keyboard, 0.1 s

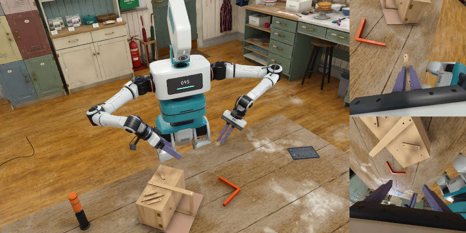R -72 842 996, 62 76 16, -41 15 90, 106. L 181 958 1194, -51 85 -13, -77 -38 51, 12. Base. Camera 1854, -4 55 84, 100 8 0

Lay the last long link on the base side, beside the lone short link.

R> d6 r7 w6 i1 l4 z3 L> a7 r10 s7 q1 j4 x12
